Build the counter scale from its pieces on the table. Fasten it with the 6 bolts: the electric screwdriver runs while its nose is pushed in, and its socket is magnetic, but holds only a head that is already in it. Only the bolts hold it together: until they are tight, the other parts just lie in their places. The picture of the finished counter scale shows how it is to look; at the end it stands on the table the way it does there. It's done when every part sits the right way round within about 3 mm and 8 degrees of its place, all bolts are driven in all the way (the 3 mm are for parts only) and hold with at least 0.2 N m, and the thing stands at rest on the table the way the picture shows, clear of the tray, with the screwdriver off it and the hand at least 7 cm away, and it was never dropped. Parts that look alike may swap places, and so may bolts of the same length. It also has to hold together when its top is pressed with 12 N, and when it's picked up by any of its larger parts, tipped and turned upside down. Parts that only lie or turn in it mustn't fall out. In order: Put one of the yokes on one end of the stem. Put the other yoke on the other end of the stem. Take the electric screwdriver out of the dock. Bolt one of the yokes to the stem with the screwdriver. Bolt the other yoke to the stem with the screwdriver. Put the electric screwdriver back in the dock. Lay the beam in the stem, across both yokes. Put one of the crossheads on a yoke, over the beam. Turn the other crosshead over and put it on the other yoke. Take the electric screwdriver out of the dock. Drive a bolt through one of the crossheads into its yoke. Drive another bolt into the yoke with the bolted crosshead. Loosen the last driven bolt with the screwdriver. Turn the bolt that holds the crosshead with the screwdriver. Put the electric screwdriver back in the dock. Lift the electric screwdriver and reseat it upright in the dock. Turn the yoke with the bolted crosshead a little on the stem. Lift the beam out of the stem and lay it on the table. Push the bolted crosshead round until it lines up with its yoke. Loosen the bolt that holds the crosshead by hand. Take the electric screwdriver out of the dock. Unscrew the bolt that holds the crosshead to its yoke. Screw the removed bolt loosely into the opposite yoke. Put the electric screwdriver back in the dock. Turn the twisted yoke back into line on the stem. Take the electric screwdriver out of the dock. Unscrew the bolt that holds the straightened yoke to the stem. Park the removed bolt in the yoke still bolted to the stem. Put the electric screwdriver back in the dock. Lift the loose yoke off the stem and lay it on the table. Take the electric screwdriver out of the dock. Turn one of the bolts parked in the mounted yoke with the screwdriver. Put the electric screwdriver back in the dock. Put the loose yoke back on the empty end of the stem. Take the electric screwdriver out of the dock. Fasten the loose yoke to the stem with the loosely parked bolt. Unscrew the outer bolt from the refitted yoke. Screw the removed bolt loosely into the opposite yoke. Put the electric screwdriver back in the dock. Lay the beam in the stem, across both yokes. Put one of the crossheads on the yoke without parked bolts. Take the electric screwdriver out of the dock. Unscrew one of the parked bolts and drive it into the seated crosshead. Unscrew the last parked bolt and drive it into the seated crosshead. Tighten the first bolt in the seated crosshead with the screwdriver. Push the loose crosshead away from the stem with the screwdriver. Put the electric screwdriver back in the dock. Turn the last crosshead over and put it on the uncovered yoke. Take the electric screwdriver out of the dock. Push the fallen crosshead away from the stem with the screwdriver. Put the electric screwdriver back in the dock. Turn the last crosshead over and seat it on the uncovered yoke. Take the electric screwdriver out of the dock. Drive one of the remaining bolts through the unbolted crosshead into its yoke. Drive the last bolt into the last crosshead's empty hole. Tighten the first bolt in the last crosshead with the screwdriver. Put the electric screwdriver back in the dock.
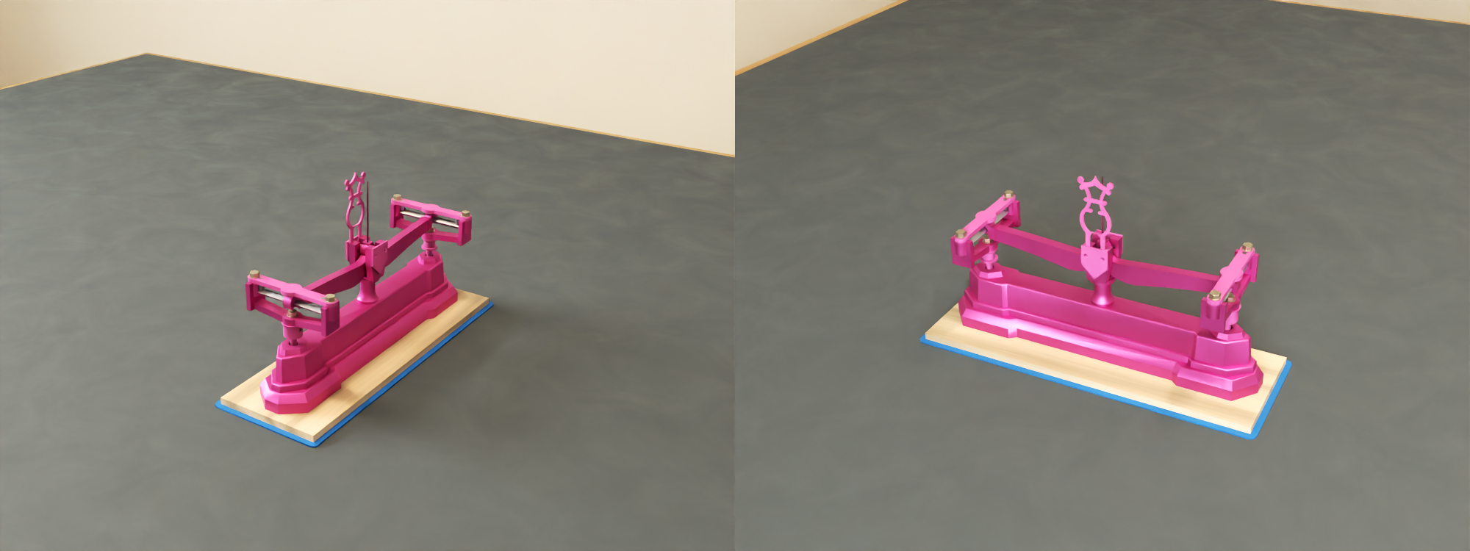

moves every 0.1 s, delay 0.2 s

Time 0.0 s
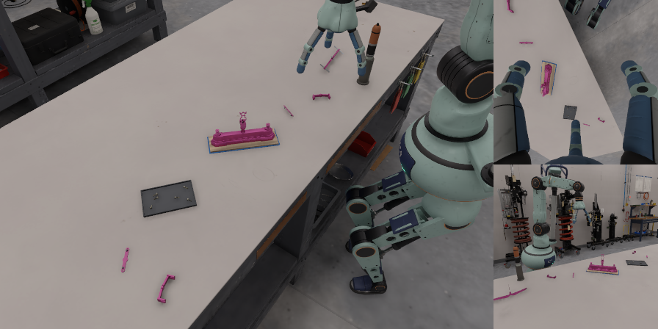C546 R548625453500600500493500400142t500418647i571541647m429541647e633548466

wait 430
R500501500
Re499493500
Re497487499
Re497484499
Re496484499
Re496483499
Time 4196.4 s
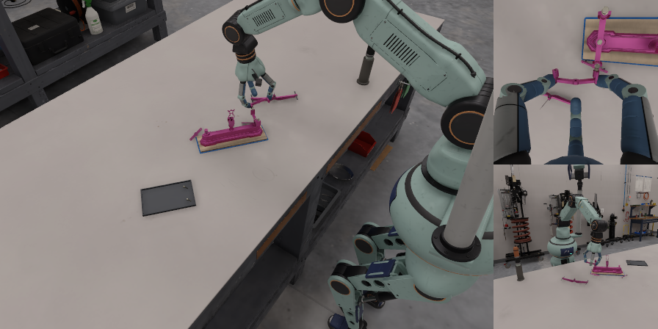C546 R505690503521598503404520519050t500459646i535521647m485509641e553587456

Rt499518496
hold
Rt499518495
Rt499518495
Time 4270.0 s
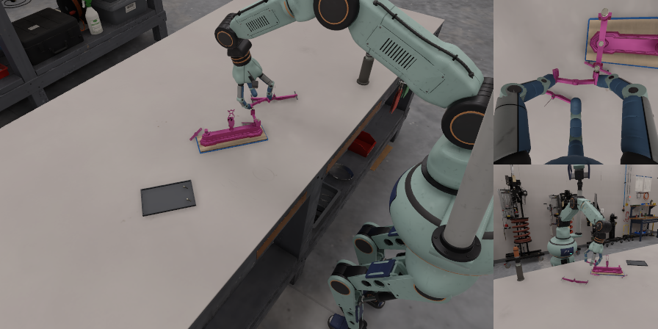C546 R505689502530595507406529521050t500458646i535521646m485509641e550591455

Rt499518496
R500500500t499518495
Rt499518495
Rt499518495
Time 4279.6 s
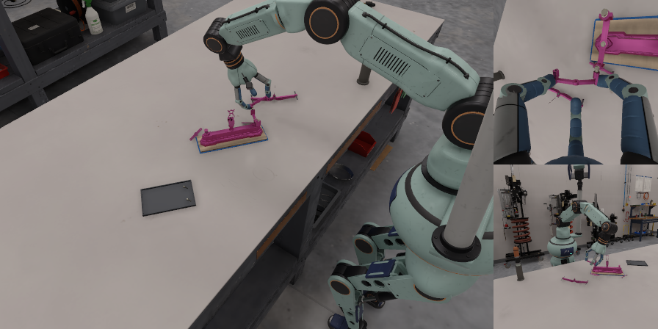C546 R504689502542590510411539522050t500459646i535521646m485509641e546598454

Rt499518495
Rt499518495
Rt499518495
Rt499518495
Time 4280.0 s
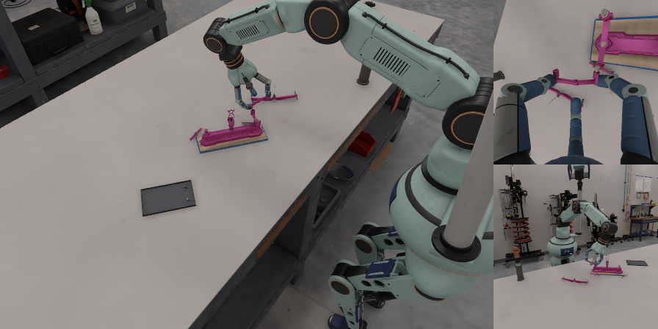C546 R504689502542590510411539522050t500459646i535521646m485509641e546598454

Rt499518495
Rt499518495
Rt499518495
Rt499518495
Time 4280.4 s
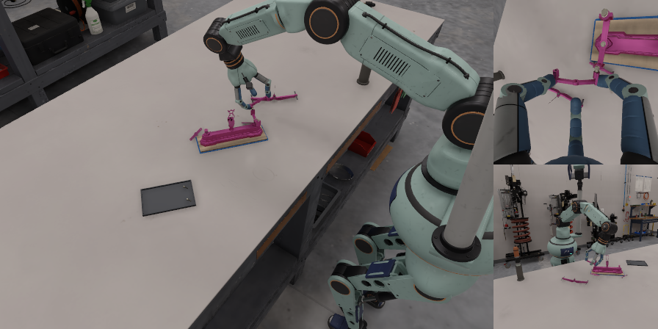C546 R504689502542590510411539522050t500459646i535521646m485509641e546598454

Rt499518495
Rt499518495
Rt499518495
Rt499518495
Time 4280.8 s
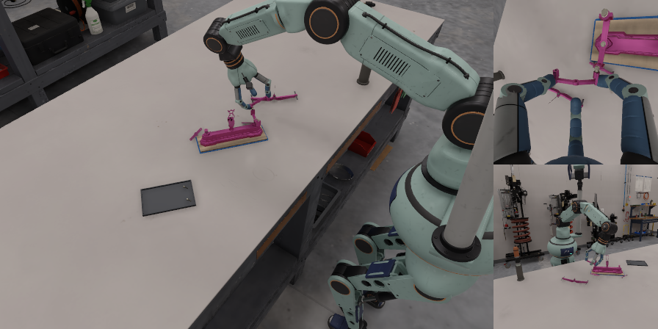C546 R504689502542590510411539522050t500459646i535521646m485509641e546598454

Rt499518495
Rt499518495
Rt499518495
Rt499518495
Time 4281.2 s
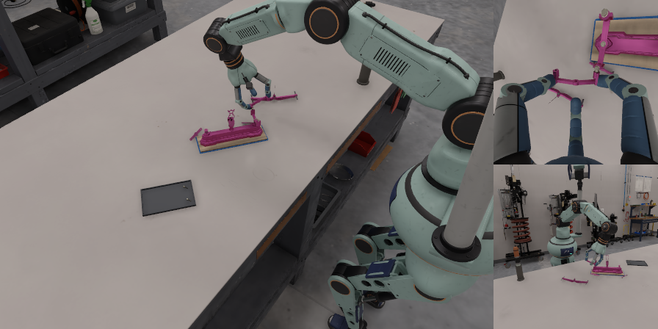C546 R504689502542590510411539522050t500459646i535521646m485509641e546598454

Rt499518495
Rt499518495
Rt499518495
Rt499518495
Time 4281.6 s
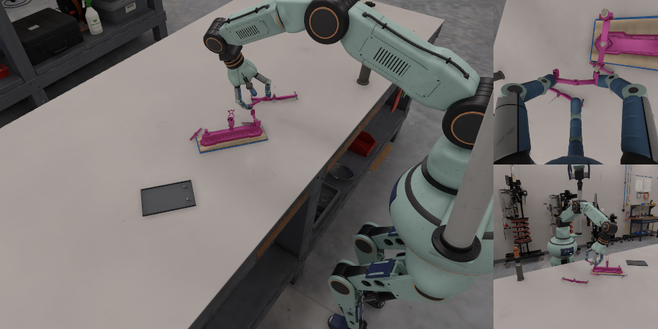C546 R504689502542590510411539522050t500459646i535521646m485509641e546598454

Rt499518495
Rt499518495
Rt499518495
Rt499518495
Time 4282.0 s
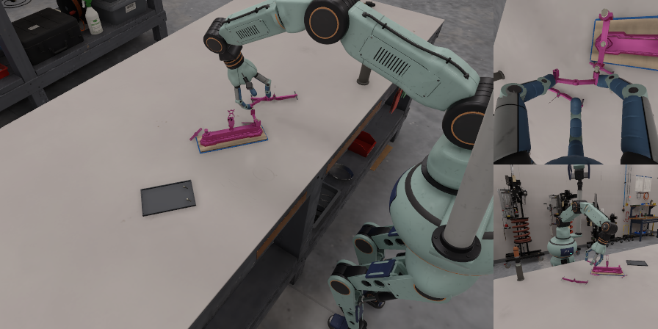C546 R504689502542590510411539522050t500459646i535521646m485509641e546598454

Rt499518495
Rt499518495
Rt499518495
Rt499518495
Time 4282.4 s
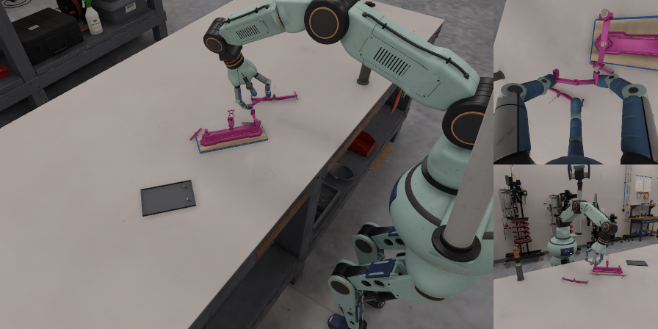C546 R504689502542590510411539522050t500459646i535521646m485509641e546598454

Rt499518495
Rt499518495
Rt499518495
Rt499518495
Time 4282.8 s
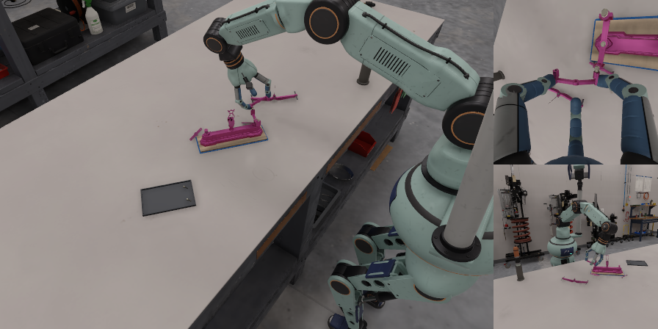C546 R504689502542590510411539522050t500459646i535521646m485509641e546598454

Rt499518495
Rt499518495
Rt499518495
Rt499518495
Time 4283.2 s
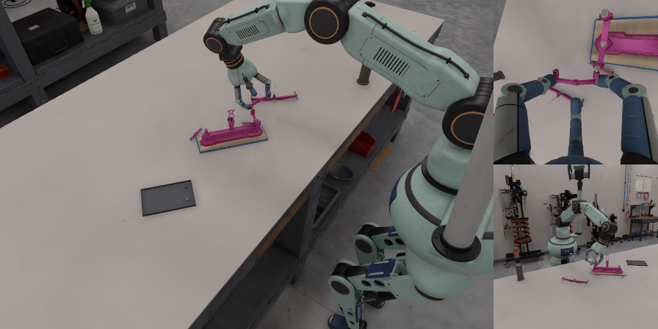C546 R504689502542590510411539522050t500459646i535521646m485509641e546598454

Rt499518495
Rt499518495
Rt499518495
Rt499518495
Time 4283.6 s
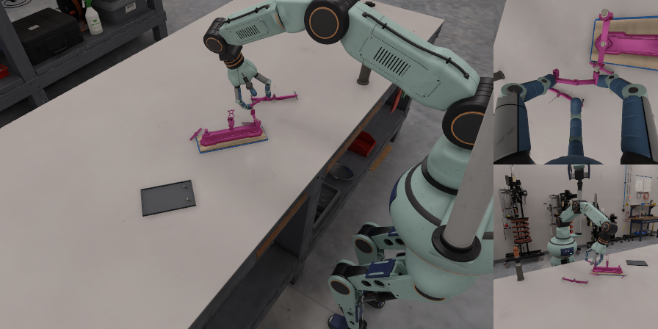C546 R504689502542590510411539522050t500459646i535521646m485509641e546598454

Rt499518495
Rt499518495
Rt499518495
Rt499518495
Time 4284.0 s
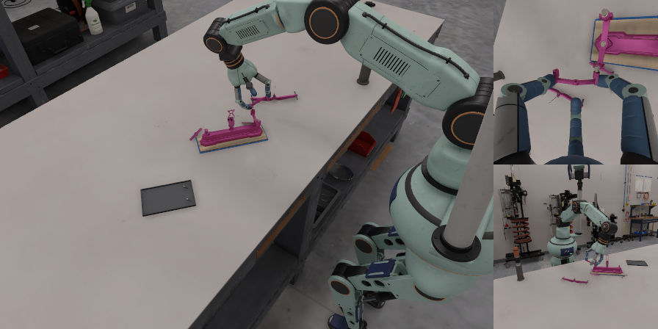C546 R504689502542590510411539522050t500459646i535521646m485509641e546598454

Rt499518495
Rt499518495
Rt499518495
Rt499518495
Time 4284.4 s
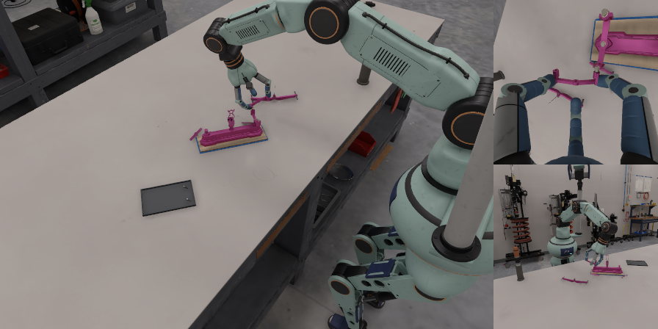C546 R504689502542590510411539522050t500459646i535521646m485509641e546598454

Rt499518495
Rt499518495
Rt499518495
Rt499518495
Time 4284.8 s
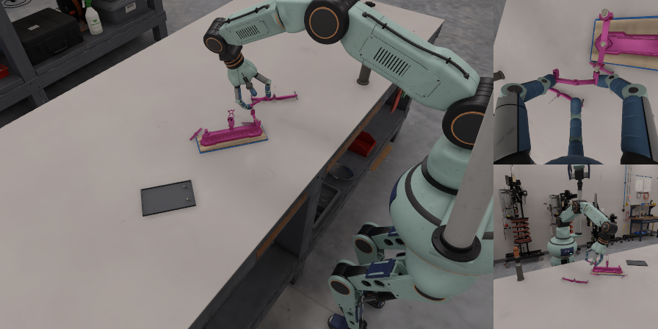C546 R504689502542590510411539522050t500459646i535521646m485509641e546598454

Rt499518495
Rt499518495
Rt499518495
Rt499518495
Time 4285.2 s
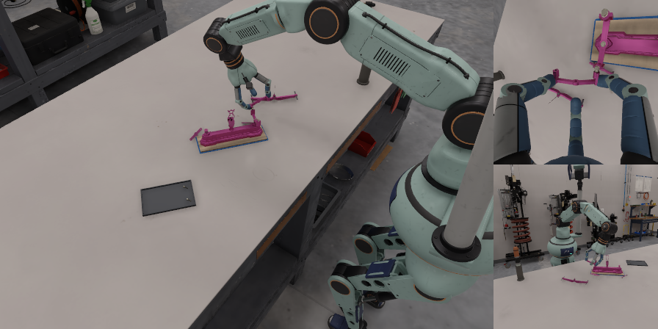C546 R504689502542590510411539522050t500459646i535521646m485509641e546598454

Rt499518495
Rt499518495
Rt499518495
Rt499518495
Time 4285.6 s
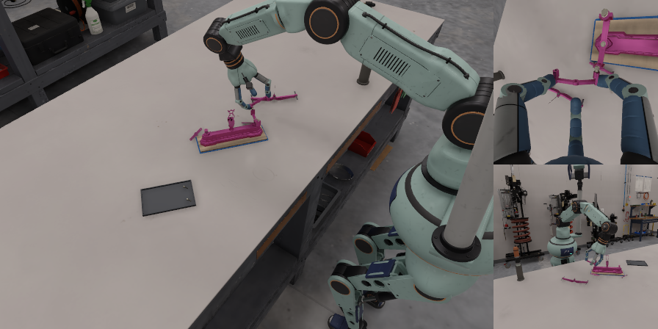C546 R504689502542590510411539522050t500459646i535521646m485509641e546598454

Rt499518495
Rt499518495
Rt499518495
Rt499518495
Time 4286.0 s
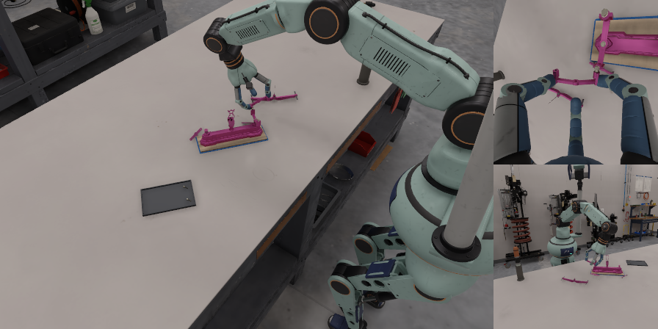C546 R504689502542590510411539522050t500459646i535521646m485509641e546598454

Rt499518495
Rt499518495
Rt499518495
Rt499518495
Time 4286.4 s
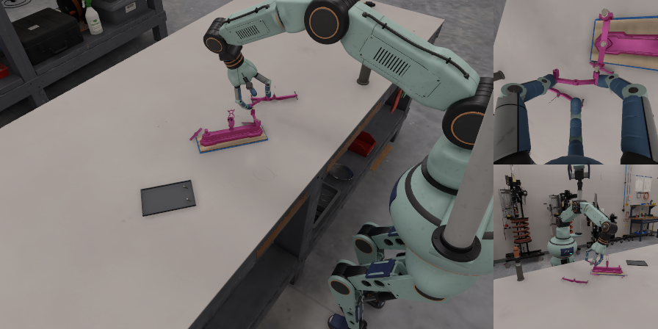C546 R504689502542590510411539522050t500459646i535521646m485509641e546598454

Rt499518495
Rt499518495
Rt499518495
Rt499518495
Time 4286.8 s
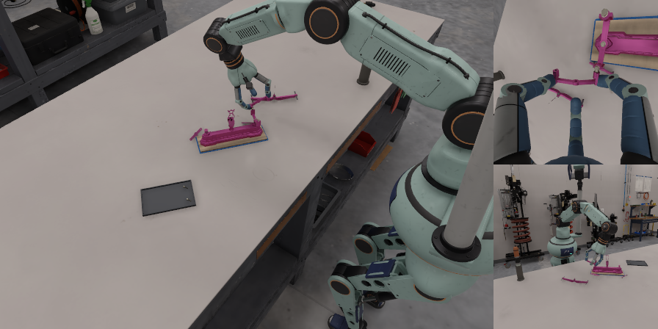C546 R504689502542590510411539522050t500459646i535521646m485509641e546598454

Rt499518495i485478493
Rt499518495
Rt499518495
Rt499518495
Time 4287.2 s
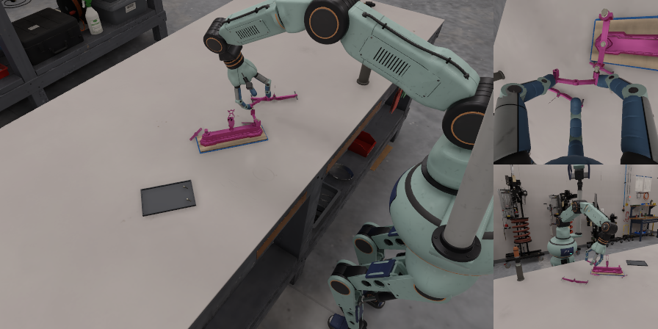C546 R504689502542590510411539522050t500459646i535521646m485509641e546598454

Rt499518495
Rt499518495
Rt499518495
Rt499518495
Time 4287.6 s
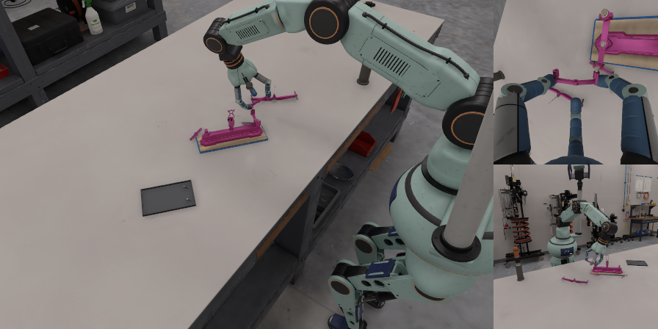C546 R504689502542590510411539522050t500459646i535521646m485509641e546598454

Rt499518495
Rt499518495
Rt499518495
Rt499518495
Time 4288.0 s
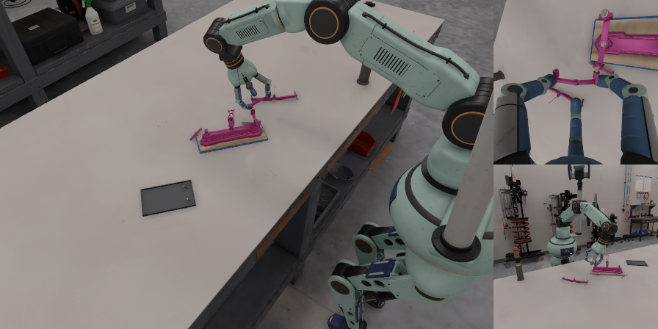C546 R504689502542590510411539522050t500459646i535521646m485509641e546598454

Rt499518495
Rt499518495
Rt499518495
Rt499518495
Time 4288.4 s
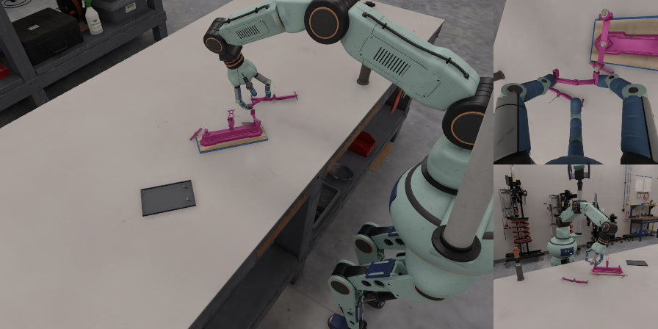C546 R504689502542590510411539522050t500459646i535521646m485509641e546598454

Rt499518495
Rt499518495
Rt499518495
Rt499518495
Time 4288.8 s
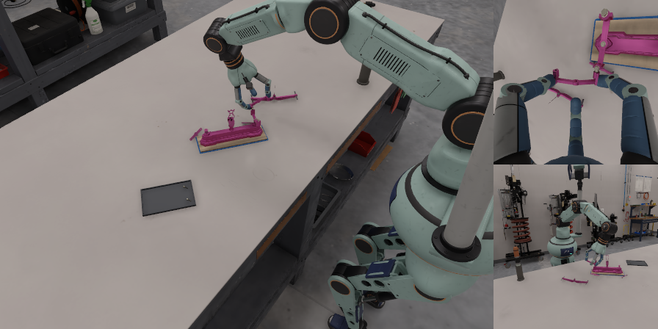C546 R504689502542590510411539522050t500459646i535521646m485509641e546598454

Rt499518495
Rt499518495
Rt499518495
Rt499518495
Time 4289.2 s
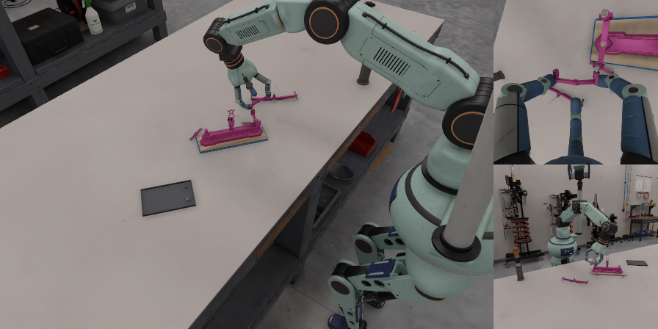C546 R504689502542590510411539522050t500459646i535521646m485509641e546598454

Rt499518495
Rt499518495
Rt499518495
Rt499518495
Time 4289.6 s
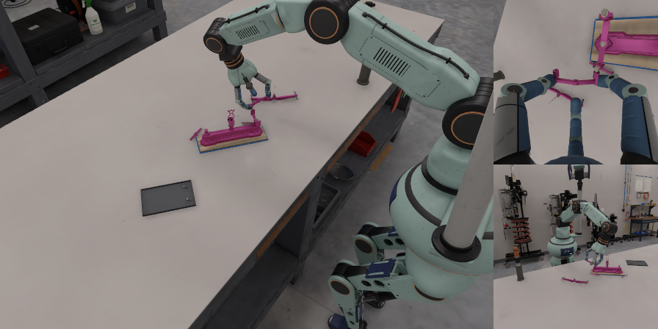C546 R504689502542590510411539522050t500459646i535521646m485509641e546598454

Rt499518495
Rt499518495
Rt499518495
Rt499518495
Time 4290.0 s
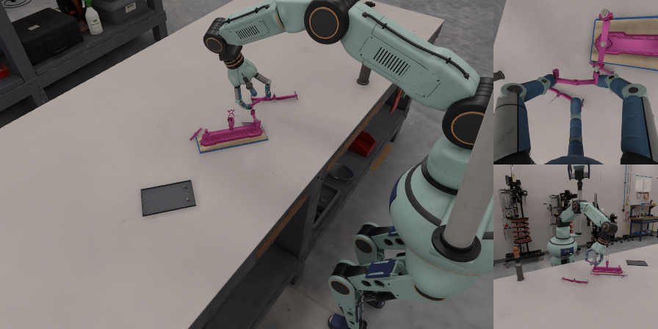C546 R504689502542590510411539522050t500459646i535521646m485509641e546598454

Rt499518495
Rt499518495
Rt499518495
Rt499518495
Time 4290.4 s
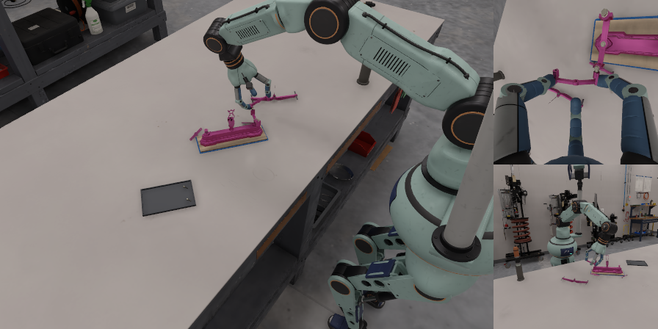C546 R504689502542590510411539522050t500459646i535521646m485509641e546598454

Rt499518495
Rt499518495
Rt499518495
Rt499518495
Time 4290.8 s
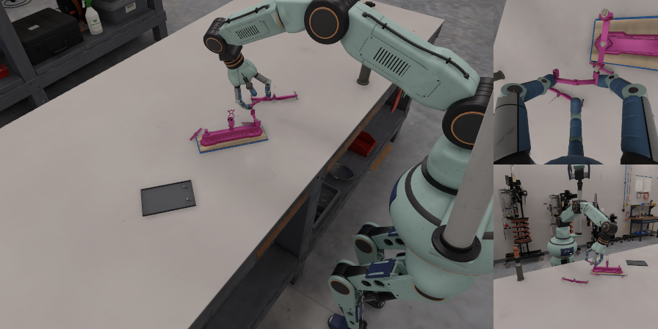C546 R504689502542590510411539522050t500459646i535521646m485509641e546598454

Rt499518495
Rt499518495
Rt499518495
Rt499518495
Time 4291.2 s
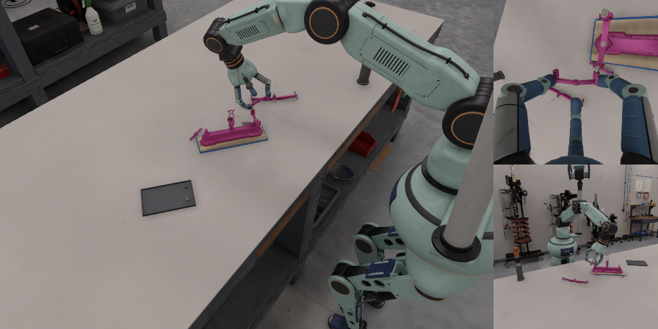C546 R504689502542590510411539522050t500459646i535521646m485509641e546598454

Rt499518495
Rt499518495
Rt499518495
Rt499518495
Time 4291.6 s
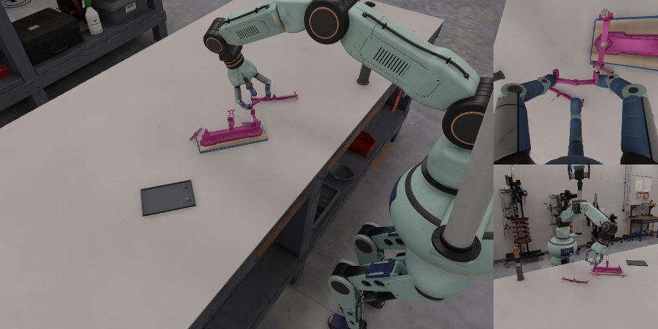C546 R504689502542590510411539522050t500459646i535521646m485509641e546598454

Rt499518495
Rt499518495
Rt499518495
Rt499518495
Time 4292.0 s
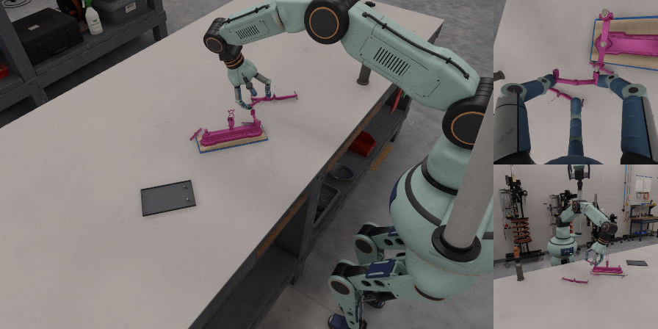C546 R504689502542590510411539522050t500459646i535521646m485509641e546598454

Rt499518495
Rt499518495
Rt499518495
Rt499518495
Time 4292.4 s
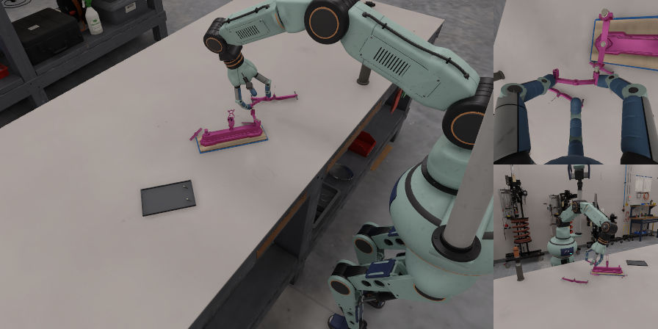C546 R504689502542590510411539522050t500459646i535521646m485509641e546598454

Rt499518495
Rt499518495
Rt499518495
Rt499518495
